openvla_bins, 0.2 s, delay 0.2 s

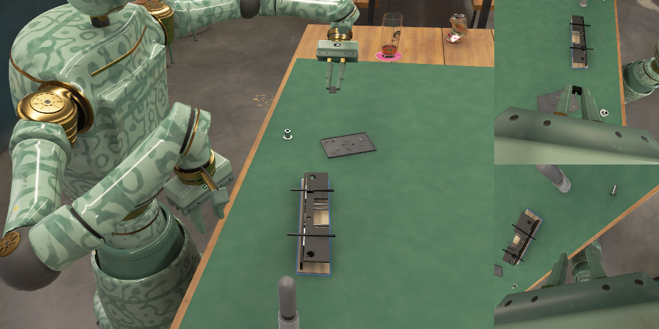R -69 100 849, 12 72 68, -71 54 -45, 34. L 241 -221 1295, -14 99 -6, -94 -11 32, 18. Base. Camera 856, -9 -78 -62

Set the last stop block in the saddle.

141 115 146 137 95 78 79 112 146 110 128 127 128 0 128 128 128
